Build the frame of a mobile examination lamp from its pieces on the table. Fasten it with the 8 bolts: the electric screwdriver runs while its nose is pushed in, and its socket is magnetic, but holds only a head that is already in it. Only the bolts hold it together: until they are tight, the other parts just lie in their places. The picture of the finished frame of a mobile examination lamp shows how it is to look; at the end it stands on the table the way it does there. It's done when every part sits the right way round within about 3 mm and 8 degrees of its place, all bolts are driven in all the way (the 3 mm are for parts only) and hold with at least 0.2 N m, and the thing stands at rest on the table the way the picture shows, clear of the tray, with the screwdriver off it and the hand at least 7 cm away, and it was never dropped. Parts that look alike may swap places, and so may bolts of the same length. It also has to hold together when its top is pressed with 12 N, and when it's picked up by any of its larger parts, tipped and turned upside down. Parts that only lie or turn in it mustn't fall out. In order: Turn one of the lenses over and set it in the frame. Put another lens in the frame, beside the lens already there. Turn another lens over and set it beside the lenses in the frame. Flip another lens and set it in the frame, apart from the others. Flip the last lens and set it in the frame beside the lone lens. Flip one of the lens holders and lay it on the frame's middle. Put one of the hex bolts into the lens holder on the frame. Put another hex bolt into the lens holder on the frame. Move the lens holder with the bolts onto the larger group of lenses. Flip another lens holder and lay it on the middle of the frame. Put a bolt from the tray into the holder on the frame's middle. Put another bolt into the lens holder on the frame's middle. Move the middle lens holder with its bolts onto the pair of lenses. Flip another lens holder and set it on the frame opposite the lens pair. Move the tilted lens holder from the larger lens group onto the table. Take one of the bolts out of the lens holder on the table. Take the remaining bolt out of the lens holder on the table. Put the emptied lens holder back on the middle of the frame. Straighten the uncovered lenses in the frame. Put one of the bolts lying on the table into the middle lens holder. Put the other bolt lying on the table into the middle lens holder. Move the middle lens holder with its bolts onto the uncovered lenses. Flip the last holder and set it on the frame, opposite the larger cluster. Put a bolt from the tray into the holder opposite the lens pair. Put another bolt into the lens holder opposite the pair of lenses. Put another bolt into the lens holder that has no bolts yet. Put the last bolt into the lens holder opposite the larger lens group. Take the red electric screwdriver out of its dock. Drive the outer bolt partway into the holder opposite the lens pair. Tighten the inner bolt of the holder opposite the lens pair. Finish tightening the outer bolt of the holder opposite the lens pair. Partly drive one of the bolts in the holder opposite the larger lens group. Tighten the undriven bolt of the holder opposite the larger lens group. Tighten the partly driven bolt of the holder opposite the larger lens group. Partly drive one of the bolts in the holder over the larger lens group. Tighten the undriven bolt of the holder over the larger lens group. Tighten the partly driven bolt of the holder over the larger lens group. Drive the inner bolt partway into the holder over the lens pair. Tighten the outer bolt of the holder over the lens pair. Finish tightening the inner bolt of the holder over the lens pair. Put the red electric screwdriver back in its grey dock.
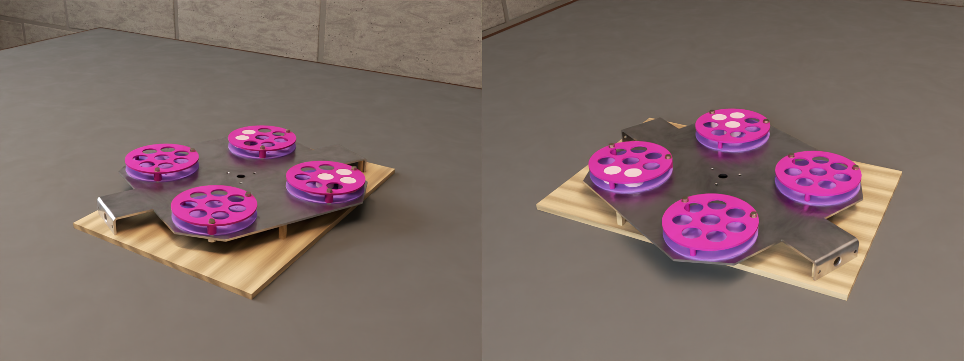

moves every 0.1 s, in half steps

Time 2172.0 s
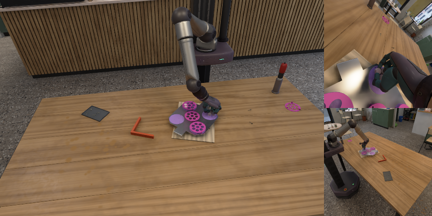C539 R563715500500600500600500498007t518531606i518562608m506545565r490542558l479541553e520592546

R500498500
hold
hold
hold
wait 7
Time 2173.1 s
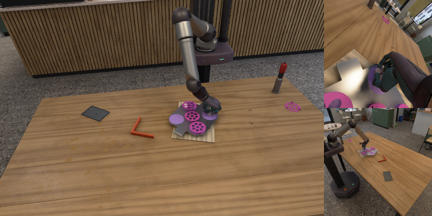C539 R563715500500600500600500498007t518531606i518562608m506545565r490542558l479541553e520592546

hold
hold
hold
hold
hold
hold
Ri501495498
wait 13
Rt499501499
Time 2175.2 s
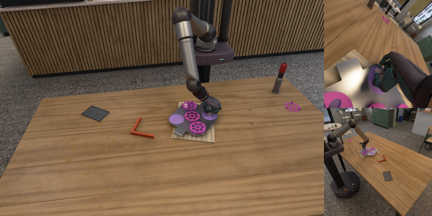C539 R563715500500600500600500498007t518531606i518562608m506545565r490542558l479541553e520592546

hold
hold
hold
hold
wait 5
